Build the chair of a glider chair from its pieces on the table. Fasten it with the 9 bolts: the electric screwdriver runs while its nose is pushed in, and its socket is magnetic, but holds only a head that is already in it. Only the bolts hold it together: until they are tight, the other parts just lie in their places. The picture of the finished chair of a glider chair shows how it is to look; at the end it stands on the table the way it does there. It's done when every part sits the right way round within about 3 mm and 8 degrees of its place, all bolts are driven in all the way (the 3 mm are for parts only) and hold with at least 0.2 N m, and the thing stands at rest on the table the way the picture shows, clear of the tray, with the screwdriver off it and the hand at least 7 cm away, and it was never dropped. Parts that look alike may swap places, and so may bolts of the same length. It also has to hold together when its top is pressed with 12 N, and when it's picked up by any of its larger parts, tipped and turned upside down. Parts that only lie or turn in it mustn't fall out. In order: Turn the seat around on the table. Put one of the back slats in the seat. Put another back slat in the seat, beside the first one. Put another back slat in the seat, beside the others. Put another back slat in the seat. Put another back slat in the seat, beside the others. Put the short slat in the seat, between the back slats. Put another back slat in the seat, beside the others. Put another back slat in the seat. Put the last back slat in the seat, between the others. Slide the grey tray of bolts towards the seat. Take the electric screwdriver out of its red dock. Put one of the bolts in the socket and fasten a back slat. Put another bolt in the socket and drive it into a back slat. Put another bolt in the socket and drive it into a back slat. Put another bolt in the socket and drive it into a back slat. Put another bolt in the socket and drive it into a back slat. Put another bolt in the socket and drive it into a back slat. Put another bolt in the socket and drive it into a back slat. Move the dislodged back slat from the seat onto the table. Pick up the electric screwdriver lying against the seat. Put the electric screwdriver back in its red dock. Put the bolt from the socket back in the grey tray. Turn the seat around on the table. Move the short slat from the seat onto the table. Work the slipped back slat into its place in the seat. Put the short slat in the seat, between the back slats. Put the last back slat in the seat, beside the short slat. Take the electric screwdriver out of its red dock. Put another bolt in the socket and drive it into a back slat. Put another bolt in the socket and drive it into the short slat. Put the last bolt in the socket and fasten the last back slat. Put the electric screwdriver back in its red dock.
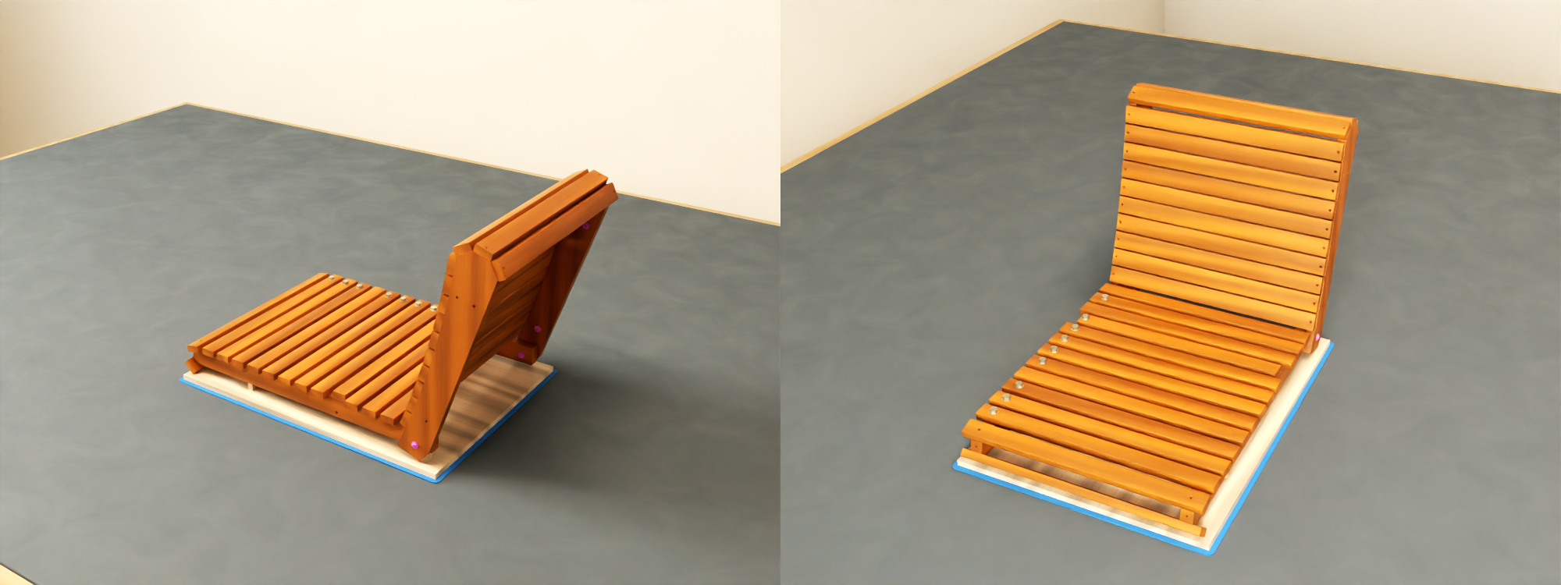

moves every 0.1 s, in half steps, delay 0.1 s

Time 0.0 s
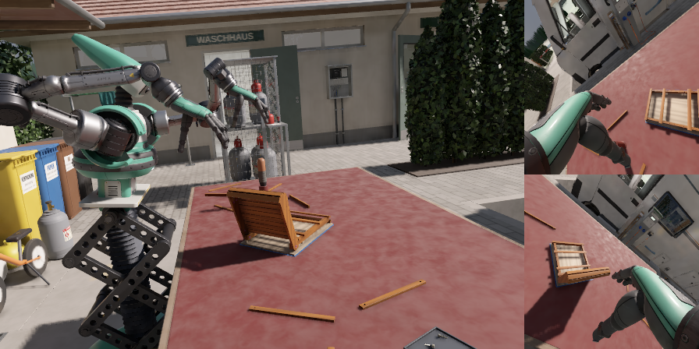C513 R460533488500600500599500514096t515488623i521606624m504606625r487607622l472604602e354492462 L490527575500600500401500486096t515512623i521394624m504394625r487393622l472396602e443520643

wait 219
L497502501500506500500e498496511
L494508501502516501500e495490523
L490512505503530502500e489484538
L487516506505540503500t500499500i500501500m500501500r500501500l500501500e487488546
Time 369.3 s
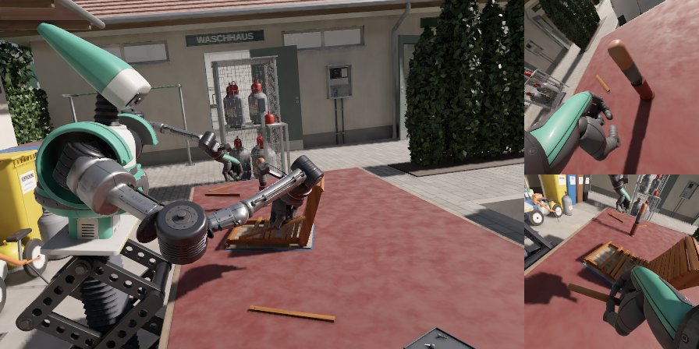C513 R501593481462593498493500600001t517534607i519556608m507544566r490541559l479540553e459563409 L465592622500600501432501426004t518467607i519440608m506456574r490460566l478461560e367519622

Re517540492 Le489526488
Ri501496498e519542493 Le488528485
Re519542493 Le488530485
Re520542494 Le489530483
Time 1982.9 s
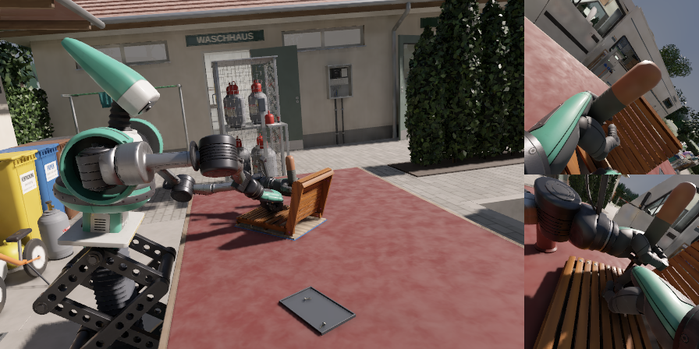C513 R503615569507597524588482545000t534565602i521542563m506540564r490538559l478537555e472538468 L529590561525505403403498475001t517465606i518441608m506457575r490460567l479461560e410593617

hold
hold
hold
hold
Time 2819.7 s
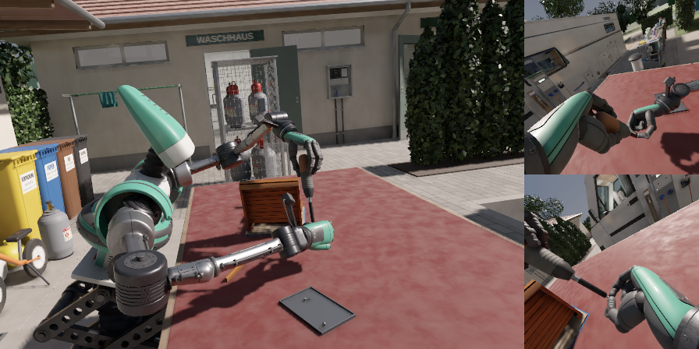C513 R531600493494531595600501506000t518540606i519552608m507544563r490543556l478542551e438582401 L529560506501592460427528563025t515474624i521435625m504434625r487441621l473439609e465560602

hold
R498500499i504482486
hold
R498500499
hold
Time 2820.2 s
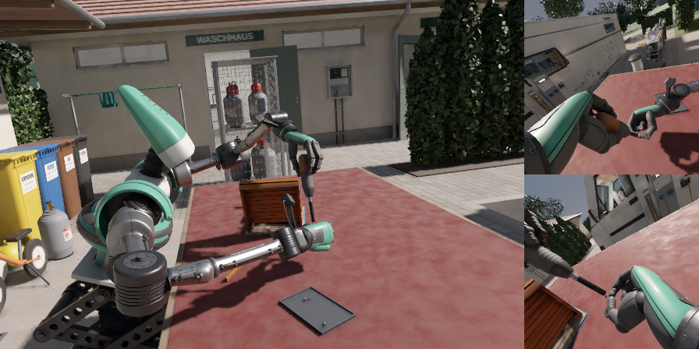C513 R531601492494531595600501506000t518540606i519551608m507544563r490543556l478542551e438582401 L529560506501592460427528563025t515474624i521435625m504434625r487441621l473439609e465560602

R500502500
R500502500
R498502499
R499502497
R499502497
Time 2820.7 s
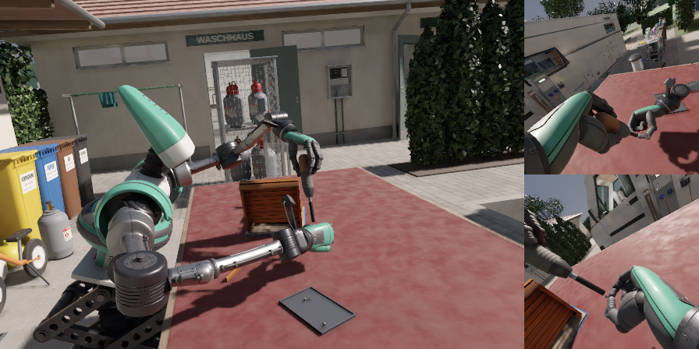C513 R531601492494531595600501506000t518540606i519551608m507544563r490543556l478542551e438582401 L529560506501592460427528563025t515474624i521435625m504434625r487441621l473439609e465560602

R498502499
R498502499
R498502499
R498502499
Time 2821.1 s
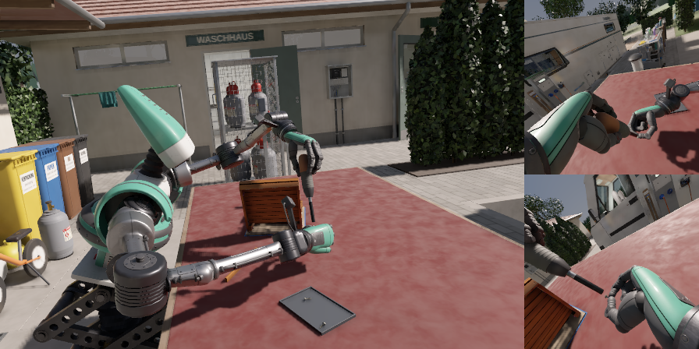C513 R531602492494531595600501506000t518540606i519551608m507544563r490543556l478542551e438583401 L529560506501592460427528563025t515474624i521435625m504434625r487441621l473439609e465560602

hold
hold
Rt503517489
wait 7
Lm501513495
Ri504482485
hold
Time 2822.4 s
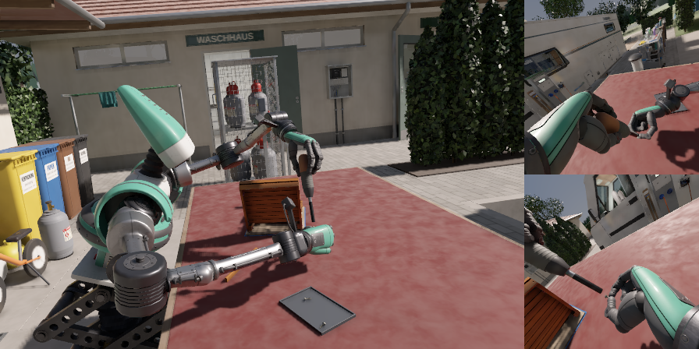C513 R531603492494531595600501506000t518540606i519551608m507544563r490543556l478542551e438583401 L529560506501592460427528563025t515474624i521435625m504434625r487441621l473439609e465560602

hold
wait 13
Lt504468489
hold
hold
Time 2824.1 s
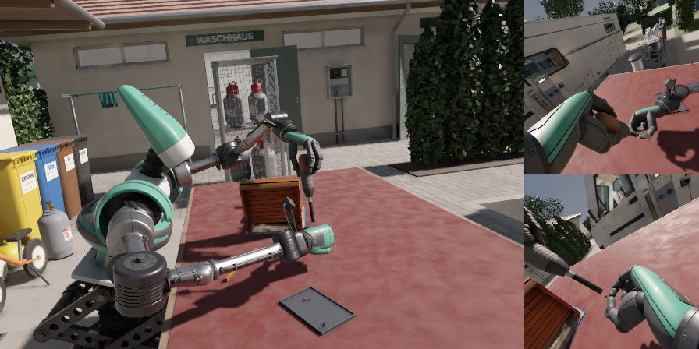C513 R531603492494531595600501506000t518540606i519551608m507544563r490543556l478542551e438583401 L529560506501592460427528563025t515474624i521435625m504434626r487441621l473439609e465560602

hold
hold
Lt502468488
hold
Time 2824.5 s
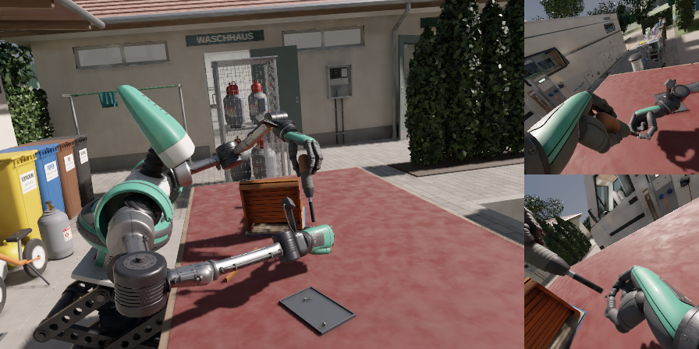C513 R531603492494531595600501506000t518540606i519551608m507544563r490543556l478542551e438583401 L529560506501592460427528563025t516475624i521435625m504434626r487441621l473439609e465560602

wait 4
Rt502517490
hold
hold
Rt503517490
hold
hold
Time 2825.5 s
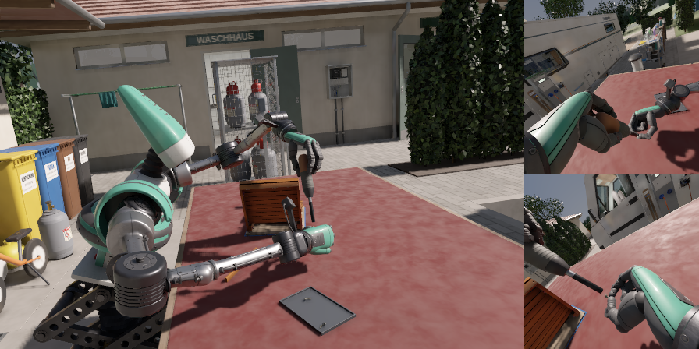C513 R531603492494531595600501506000t518540607i519551609m507544563r490543556l478542551e438583401 L529560506501592460427528563025t515475624i521435625m504434626r487441621l473439609e465560602

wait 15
Lt502468488
hold
hold
hold
hold
